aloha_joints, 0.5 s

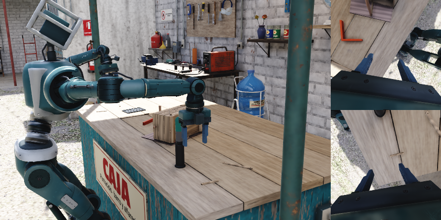R joints 119 75 -124 77 -82 86 -86, 438 -544 176, -1 1 -100, 100 -7 -1, 70. L joints 96 81 -77 113 -69 91 -35, 392 324 273, 12 -33 -94, -94 -34 0, 70. Torso joints 350. Base. Camera -167 -1598 599, 41 88 -24, 90 -43 -3
[1.684, 1.409, -1.349, 1.967, -1.211, 1.585, -0.608, 0.63, 2.078, 1.310, -2.163, 1.350, -1.423, 1.503, -1.504, 0.64, 0.350, 0.000, 0.000, 0.000]

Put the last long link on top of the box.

[1.684, 1.410, -1.349, 1.967, -1.211, 1.584, -0.609, 0.63, 1.868, 1.326, -2.188, 1.134, -1.364, 1.306, -1.788, 0.67, 0.350, 0.000, 0.000, 0.000]
